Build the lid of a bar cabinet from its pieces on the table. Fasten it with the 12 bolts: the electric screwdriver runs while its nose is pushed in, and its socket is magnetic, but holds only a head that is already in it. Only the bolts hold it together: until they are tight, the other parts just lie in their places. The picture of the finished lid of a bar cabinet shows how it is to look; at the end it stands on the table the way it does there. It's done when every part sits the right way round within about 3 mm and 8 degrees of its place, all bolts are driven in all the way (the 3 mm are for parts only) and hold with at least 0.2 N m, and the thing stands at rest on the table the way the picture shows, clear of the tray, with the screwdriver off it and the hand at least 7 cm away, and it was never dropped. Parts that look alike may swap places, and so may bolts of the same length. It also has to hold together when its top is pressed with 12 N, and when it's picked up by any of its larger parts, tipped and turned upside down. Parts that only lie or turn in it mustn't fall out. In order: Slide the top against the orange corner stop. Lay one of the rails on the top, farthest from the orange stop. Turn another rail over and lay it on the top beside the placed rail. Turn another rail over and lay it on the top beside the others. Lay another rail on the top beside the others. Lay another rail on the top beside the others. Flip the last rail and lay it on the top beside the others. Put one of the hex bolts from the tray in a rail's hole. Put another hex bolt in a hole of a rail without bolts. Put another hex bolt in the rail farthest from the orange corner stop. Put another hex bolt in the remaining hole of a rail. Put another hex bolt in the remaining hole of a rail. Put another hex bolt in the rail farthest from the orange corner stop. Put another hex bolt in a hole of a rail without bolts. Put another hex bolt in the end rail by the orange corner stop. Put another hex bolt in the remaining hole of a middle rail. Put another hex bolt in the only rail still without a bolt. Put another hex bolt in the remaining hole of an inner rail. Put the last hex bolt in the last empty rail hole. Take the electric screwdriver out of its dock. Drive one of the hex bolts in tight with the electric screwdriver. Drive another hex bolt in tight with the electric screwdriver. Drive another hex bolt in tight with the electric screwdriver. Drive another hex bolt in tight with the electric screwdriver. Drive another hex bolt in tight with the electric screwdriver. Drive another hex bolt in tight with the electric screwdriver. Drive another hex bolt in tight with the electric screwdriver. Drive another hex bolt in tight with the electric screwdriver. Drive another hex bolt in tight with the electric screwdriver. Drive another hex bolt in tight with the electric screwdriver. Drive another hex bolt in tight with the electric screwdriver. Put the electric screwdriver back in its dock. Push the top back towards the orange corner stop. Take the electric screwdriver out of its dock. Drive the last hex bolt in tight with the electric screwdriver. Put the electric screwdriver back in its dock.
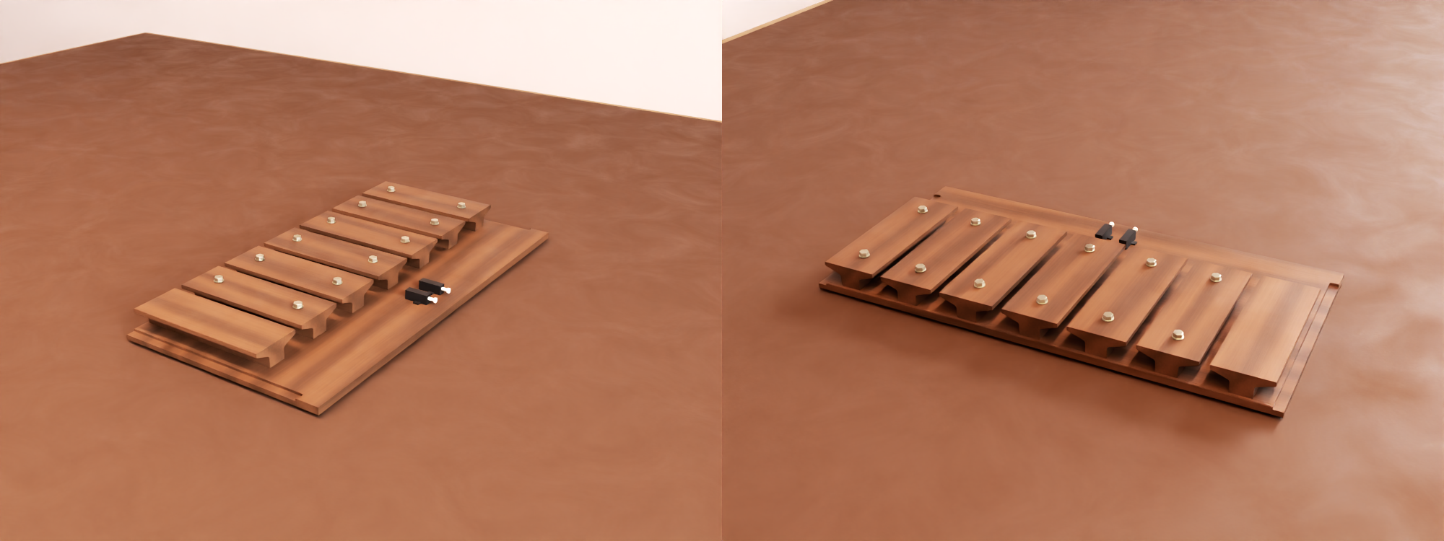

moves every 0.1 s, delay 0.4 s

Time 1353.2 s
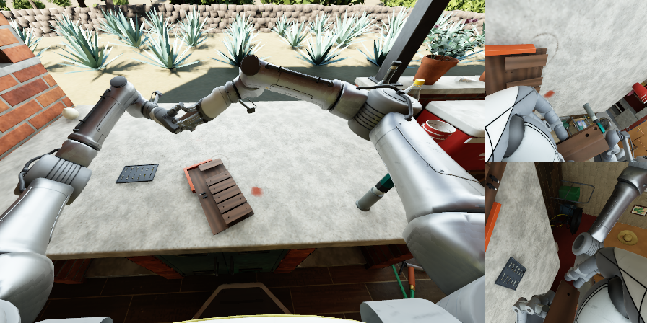C546 R455574379421543543455506411104t509490633i526613635m507613635r489543571e580548336 L453574381586458473461409517017t516472623i518427624m507451568r489454561e385578310

hold
Rt501504501i500498501m500498500 Li502514494
R501499499t501506501i500495501m500495500
Rt501503500m500495500
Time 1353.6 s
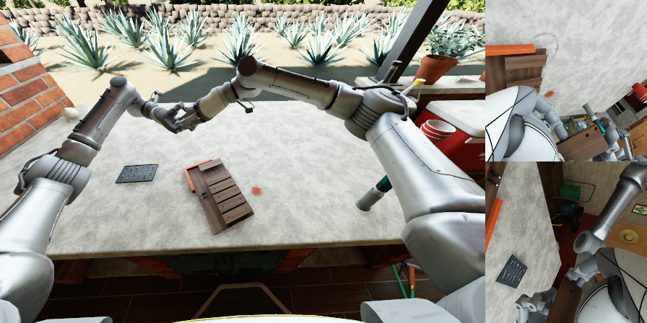C546 R454574379421543543455506411104t509490633i526613635m507613635r489543571e578548336 L453574381586458473461409517017t516472623i518427624m507451568r489454561e385578309

Rt500505501i500499500m500499500
Rt500511503i499497501m500497501r500500497
Rt500517503i499494502m500494501
Rt500516503r500500497
Rt500516502i500492502m500493500r500500497
